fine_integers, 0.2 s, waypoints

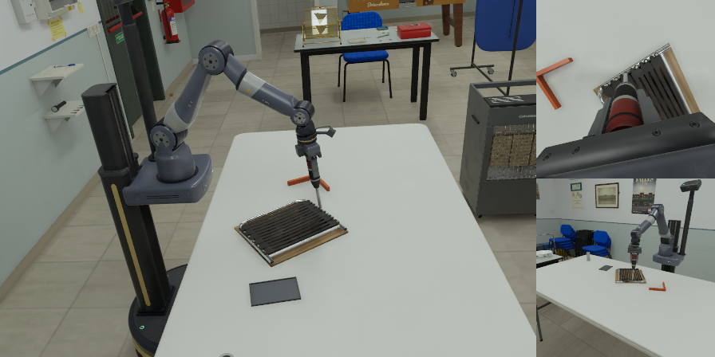R 591 -98 190, 11 3 -99, 34 -94 1, 37. Base. Camera 640 -1583 986, -12 87 -48, 99 9 -10
59057,-9768,18998,-30754,-5433,-1781,3719,0,0,0

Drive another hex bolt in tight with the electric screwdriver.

59138,-9757,19105,-30757,-5428,-1792,38,-5,-12,-1
